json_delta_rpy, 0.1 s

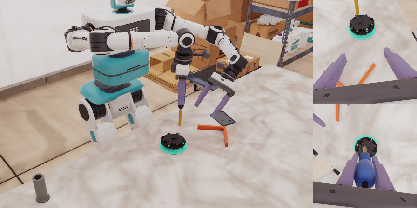R 520 -60 231, 0 -1 -100, 64 -76 0, 35. L 525 96 119, -10 -66 -74, -99 8 7, 95. Base. Camera 1320 -933 911, -63 58 -51, 67 74 1

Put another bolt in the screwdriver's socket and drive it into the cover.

{"right": {"grip": 0.19}, "left": {"position": {"x": 1.2, "y": 23.3, "z": -8.1}, "rotation": {"roll": 5.7, "pitch": 0.5, "yaw": 1.6}, "grip": 0.43}}
